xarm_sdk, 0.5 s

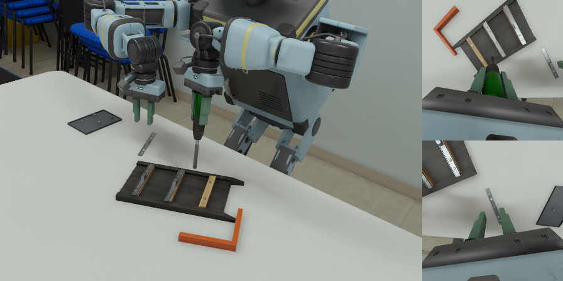R 455 -124 864, 0 -1 -100, 36 -93 0, 30. L 455 81 945, 18 10 -98, -31 -94 -15, 31. Base. Camera 1243 708 1461, -70 -51 -50, -63 77 8
right.set_servo_cartesian([455.1, -124.0, 863.6, 179.8, 0.3, 21.0])
right.set_gripper_position(230)
left.set_servo_cartesian([454.9, 81.1, 944.9, -171.0, -8.0, -19.7])
left.set_gripper_position(241)
base.move(0.0, 0.0, 0.0)

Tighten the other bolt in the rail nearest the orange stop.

right.set_servo_cartesian([454.8, -124.1, 862.2, 179.9, 0.4, 21.0])
left.set_servo_cartesian([491.2, 55.2, 942.7, -179.7, 0.2, -19.2])
left.set_gripper_position(0)
